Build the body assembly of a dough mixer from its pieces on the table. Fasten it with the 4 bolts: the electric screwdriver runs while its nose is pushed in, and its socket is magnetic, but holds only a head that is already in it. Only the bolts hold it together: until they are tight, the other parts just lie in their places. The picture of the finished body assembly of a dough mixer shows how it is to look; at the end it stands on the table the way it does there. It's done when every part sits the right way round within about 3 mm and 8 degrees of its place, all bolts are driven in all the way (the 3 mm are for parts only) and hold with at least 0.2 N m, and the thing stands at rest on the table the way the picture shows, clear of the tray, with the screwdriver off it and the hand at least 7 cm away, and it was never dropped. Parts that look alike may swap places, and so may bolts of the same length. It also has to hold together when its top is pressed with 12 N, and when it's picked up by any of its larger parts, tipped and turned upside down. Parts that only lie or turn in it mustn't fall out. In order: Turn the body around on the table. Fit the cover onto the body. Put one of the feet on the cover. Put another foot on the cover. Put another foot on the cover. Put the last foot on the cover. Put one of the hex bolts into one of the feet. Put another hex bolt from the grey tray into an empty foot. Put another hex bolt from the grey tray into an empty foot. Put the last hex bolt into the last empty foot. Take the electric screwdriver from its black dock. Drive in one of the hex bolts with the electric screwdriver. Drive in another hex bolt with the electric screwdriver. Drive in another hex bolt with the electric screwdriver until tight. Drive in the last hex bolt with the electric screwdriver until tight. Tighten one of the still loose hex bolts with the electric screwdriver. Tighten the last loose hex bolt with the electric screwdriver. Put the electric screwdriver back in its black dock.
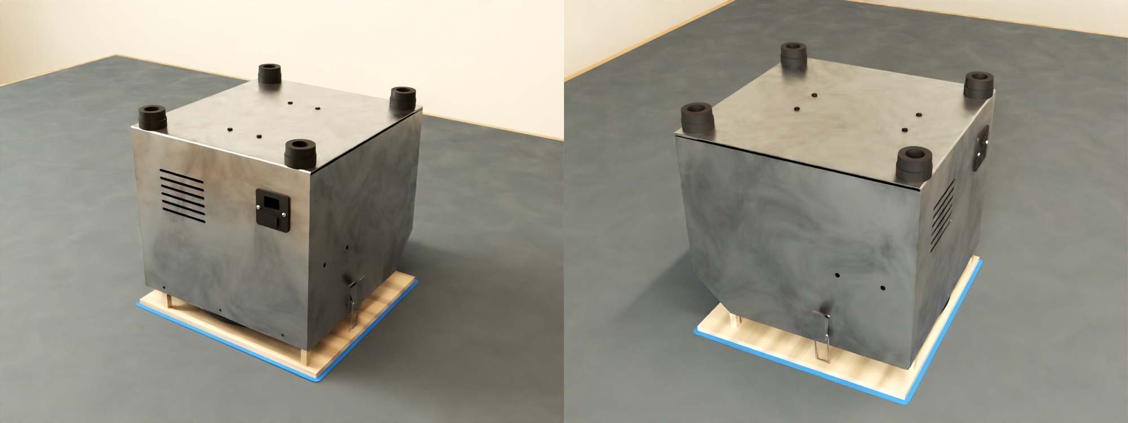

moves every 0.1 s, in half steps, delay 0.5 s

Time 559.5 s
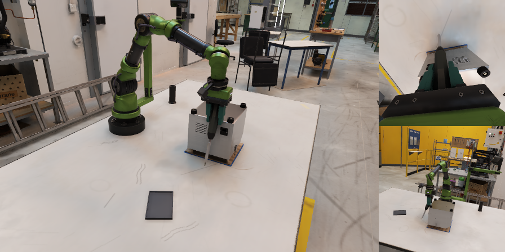C527 R524595454503600508410500543033e459519492

hold
hold
hold
hold
hold
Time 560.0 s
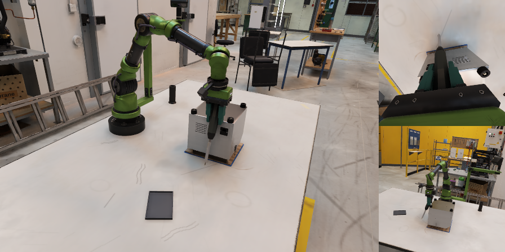C527 R524595454503600508410500543033e459519492

hold
hold
hold
hold
hold
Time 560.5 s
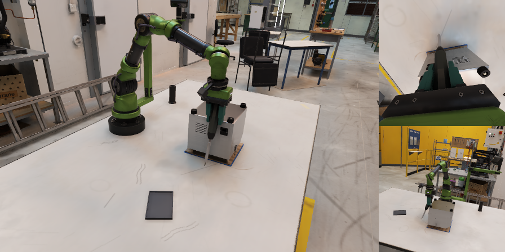C527 R524595454503600508410500543033e459519492

hold
hold
hold
hold
hold
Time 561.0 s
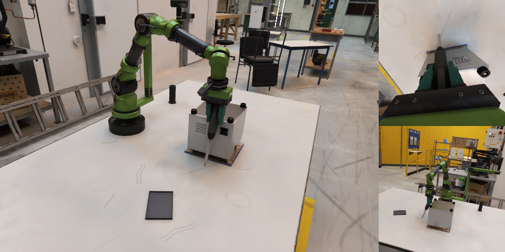C527 R524595454503600508410500543033e459519492

hold
hold
hold
hold
hold
hold
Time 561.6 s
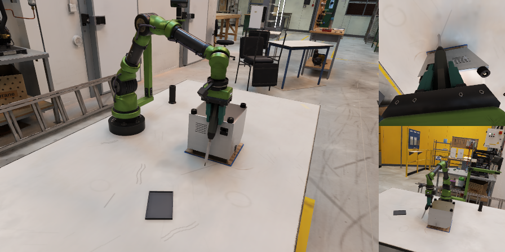C527 R524595454503600508410500543033e459519492

hold
hold
hold
hold
hold
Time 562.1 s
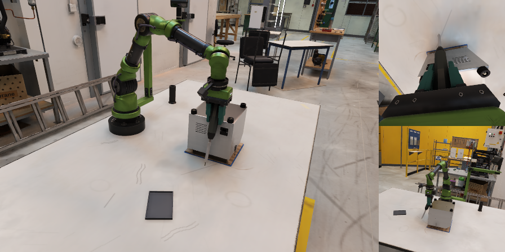C527 R524595454503600508410500543033e459519492

R502498505
hold
R500500504
hold
hold
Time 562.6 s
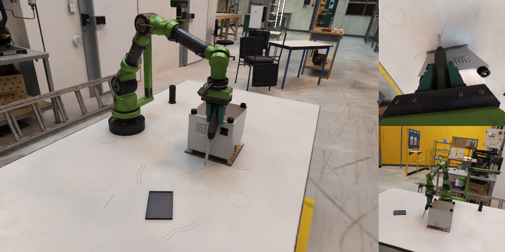C527 R524595454503600508410500543033e459519492

hold
hold
hold
hold
hold
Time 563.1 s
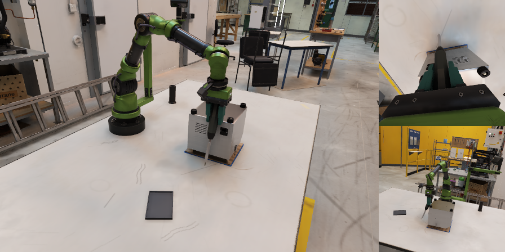C527 R524595454504600508410500543033e459519492

hold
hold
hold
hold
hold
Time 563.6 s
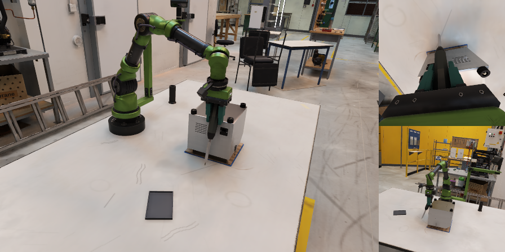C527 R524595454504600508410500543033e459519492

hold
hold
hold
hold
hold
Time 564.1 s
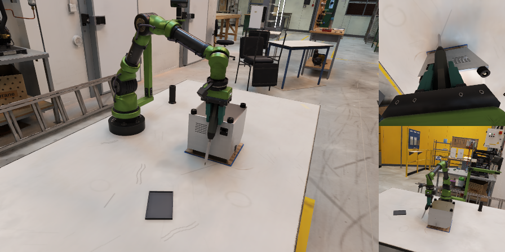C527 R524595454504600508410500543033e459519492

hold
R502500505
hold
hold
hold
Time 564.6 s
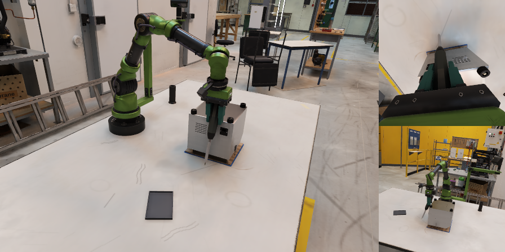C527 R524595454504600508410500543033e459519492

hold
hold
hold
hold
hold
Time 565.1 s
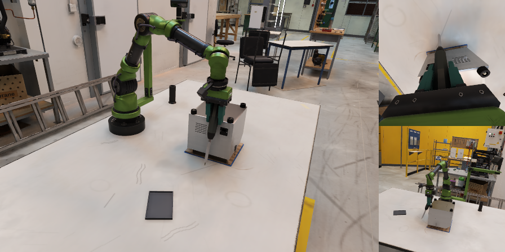C527 R524595454504600508410500543033e459519492

hold
hold
hold
hold
hold
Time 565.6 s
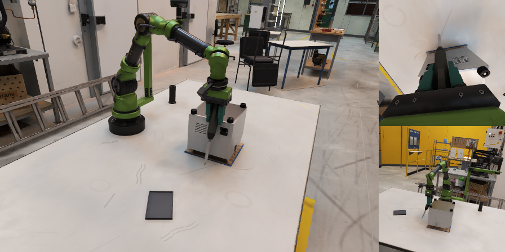C527 R524595454504600508410500543033e459519492

hold
hold
hold
hold
hold
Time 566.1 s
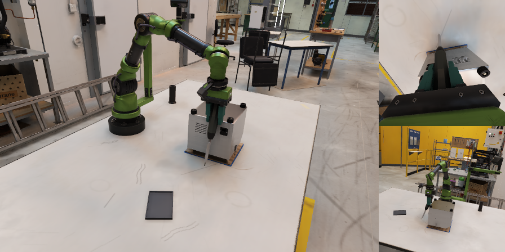C527 R524595454504600508410500543033e459519492

hold
hold
hold
hold
hold
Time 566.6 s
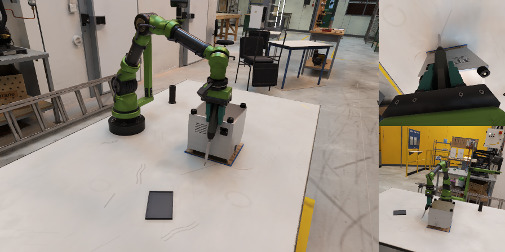C527 R524595454504600508410500543033e459519492

hold
hold
hold
hold
hold
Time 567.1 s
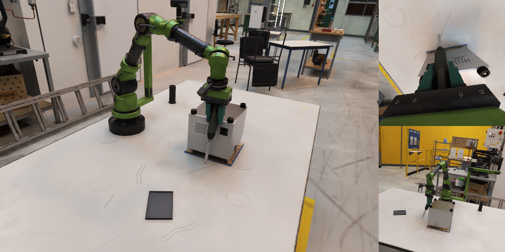C527 R524595454504600508410500543033e459519492

hold
hold
R502500505
hold
hold
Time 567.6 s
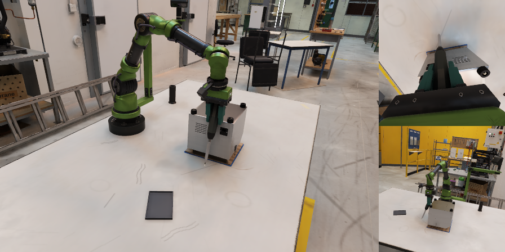C527 R524595454504600508410500543033e459519492

hold
hold
hold
hold
hold
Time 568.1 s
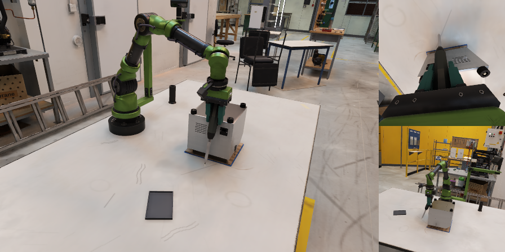C527 R523595454504600508410500543033e459519492

hold
hold
R501500503
hold
hold
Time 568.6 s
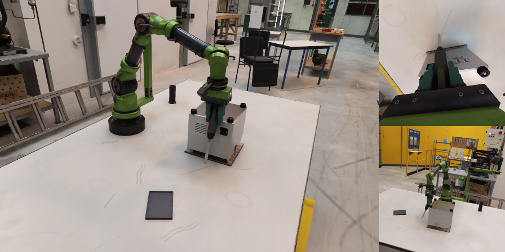C527 R523595454504600508410500543033e459519492

hold
R502502501500500500500
hold
R500500500
hold
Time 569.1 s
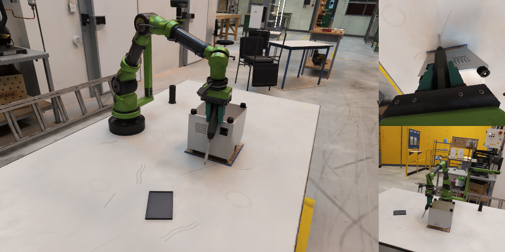C527 R523595454504600508410500543033e459519492

hold
hold
R501498498
R499498497
hold
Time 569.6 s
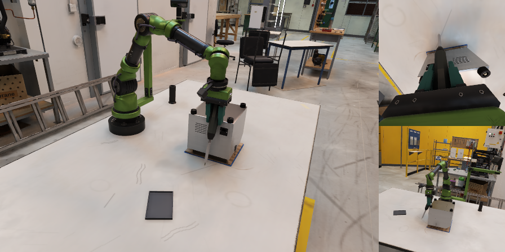C527 R523595454504600508410500543033e459519492

hold
R499498497
hold
hold
hold
R499498497
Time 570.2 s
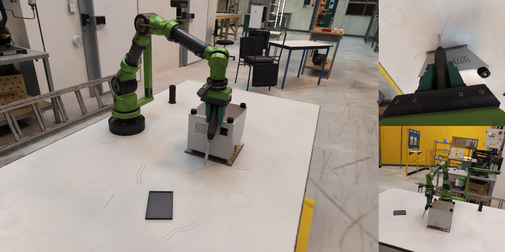C527 R523595453504600508410500543033e459519492

hold
hold
hold
hold
hold
hold
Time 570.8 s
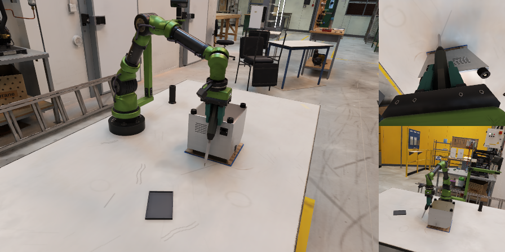C527 R523595453504600508410500543033e459519492

hold
hold
hold
hold
hold
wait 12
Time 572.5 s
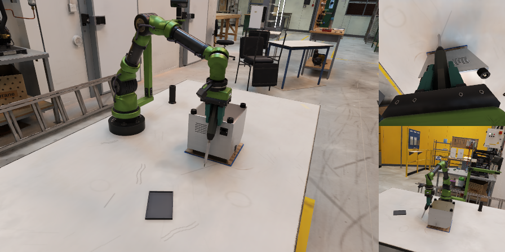C527 R523595453504600508410500543033e459519492

hold
hold
hold
hold
hold
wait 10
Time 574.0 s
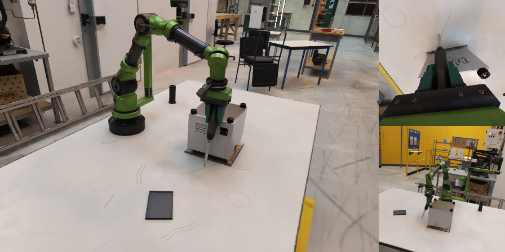C527 R523595453504600508410500543033e459519492

hold
hold
hold
hold
hold
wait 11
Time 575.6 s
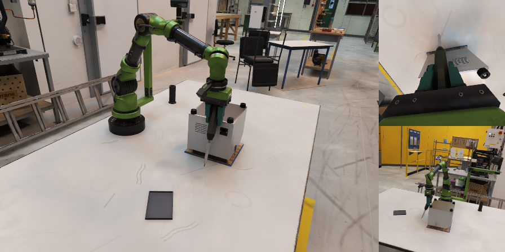C527 R523595453504600508410500543033e459519492

hold
hold
hold
hold
hold
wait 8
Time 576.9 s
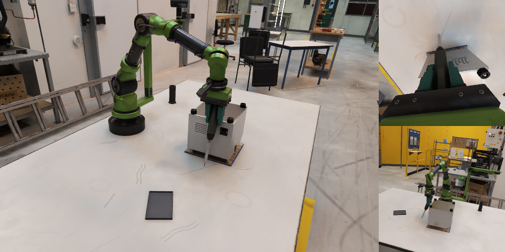C527 R523595453504600508410500543033e459519492

hold
hold
hold
hold
hold
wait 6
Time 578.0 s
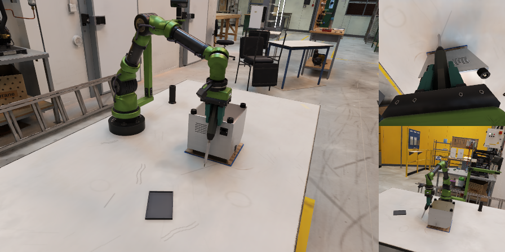C527 R523595453504600508410500543033e459519492

hold
hold
hold
hold
hold
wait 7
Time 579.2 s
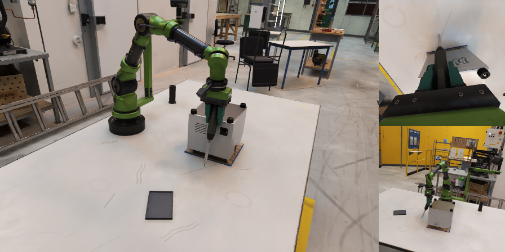C527 R523595453504600508410500543033e459519492

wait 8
R499498497
R497494492
R492480486
R490462481501502498500
R490440481501504498500
R491424486503504497500
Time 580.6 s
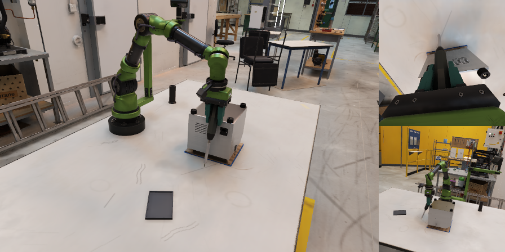C527 R523595453504600508410500543033e459519492

R491414490503504497500
R491414496503504497500
R493414506503504497500
R499416515503506497500
R506420528504506495500
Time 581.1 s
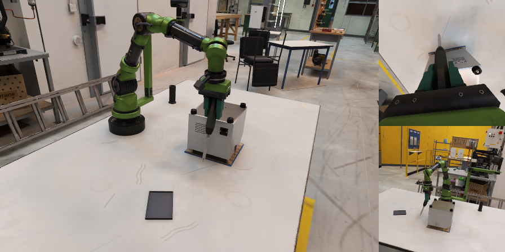C527 R521583449505599509410501545033e457518491

R514428542506506496500
R525438552506506496500
R533450558506506496500
R541460565506508496500e510502506
R548468566506508496500
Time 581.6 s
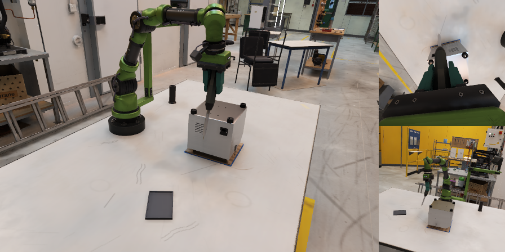C527 R520561451509599513413502549033e455517493

R554474566508508495500
R558478565508508495500
R561482564508508495500
R562484562508510495500
R565488559508510495500
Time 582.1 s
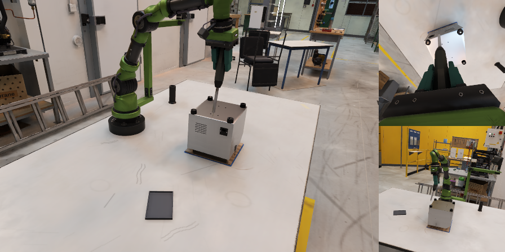C527 R529548467514598517416502555033e458517495

R566492558509510493500
R560500551508508495500
R553504542508508495500
R538508530506506496500
R522508515503504497500
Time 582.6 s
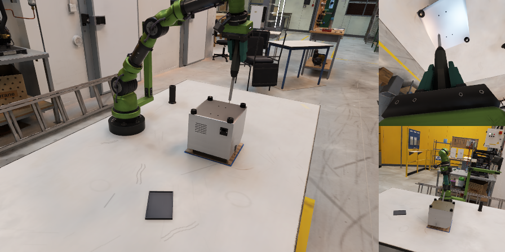C527 R544544483519596523421501561033e466521497

R509504504503502499500
R502502501
hold
hold
hold
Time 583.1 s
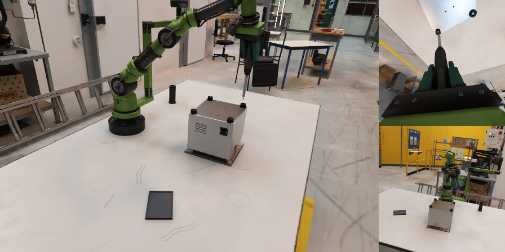C527 R557545494525593527425500566033e478530499

hold
hold
hold
hold
hold
hold
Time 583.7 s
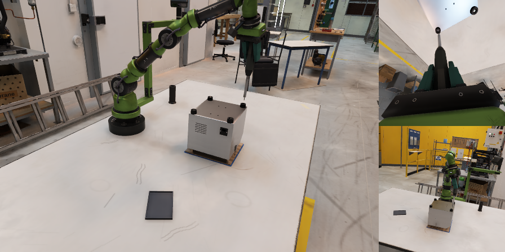C527 R558545494525593528426500567033e479530499

hold
hold
hold
hold
hold
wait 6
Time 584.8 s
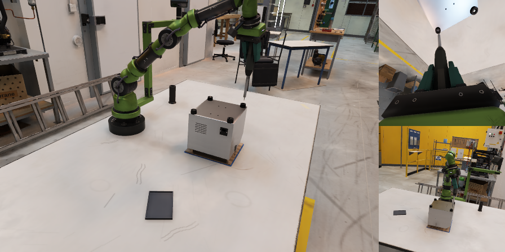C527 R558545494525593528426500567033e479530499

hold
hold
hold
hold
hold
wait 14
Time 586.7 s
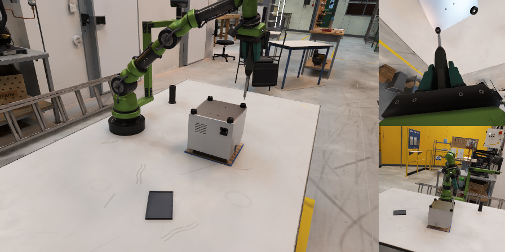C527 R558545494525593528426500567033e479530499

hold
hold
hold
hold
hold
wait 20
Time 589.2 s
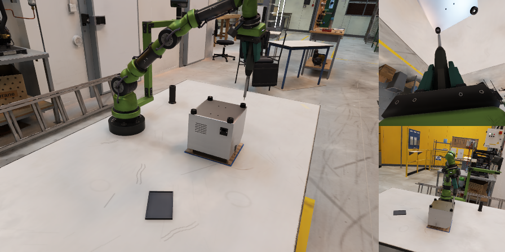C527 R558545494525593528426500567033e479530499

hold
hold
hold
hold
hold
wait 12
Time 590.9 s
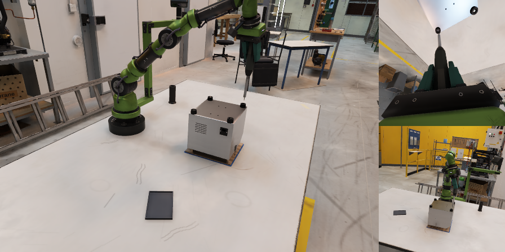C527 R558545494525593528426500567033e479530499

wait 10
R500500500
R499506497497500501500
R499512497497500503500
R499514497
R499516497497500501500
R499512497
R500508500
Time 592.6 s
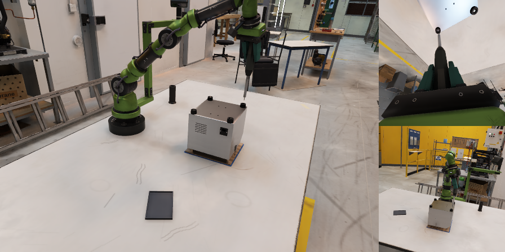C527 R558546494525593528426500567033e479530499

R498504499
R497502501
hold
R500500500
hold
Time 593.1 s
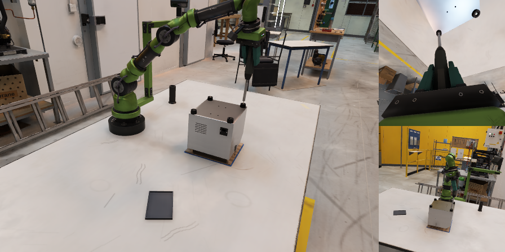C527 R558550493524594526426500567033e477528500

hold
hold
hold
hold
hold
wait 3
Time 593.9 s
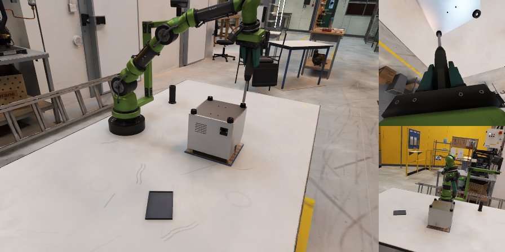C527 R558551493524594526426500567033e476527500

hold
hold
hold
hold
hold
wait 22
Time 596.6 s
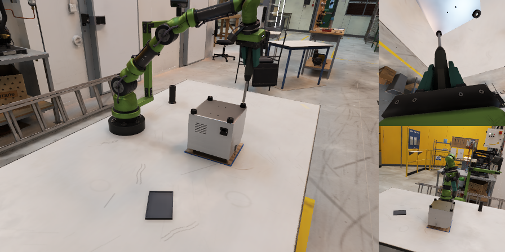C527 R558551493524594526426500567033e476527500

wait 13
R502500501
hold
hold
hold
hold
hold
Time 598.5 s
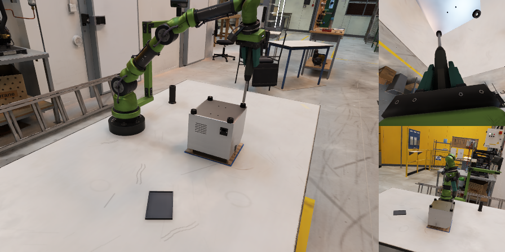C527 R558551493524594526426500567033e476527500

hold
hold
hold
hold
hold
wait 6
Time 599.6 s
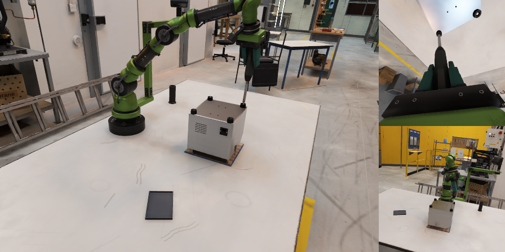C527 R558551493524594526426500567033e476527500

hold
hold
hold
hold
hold
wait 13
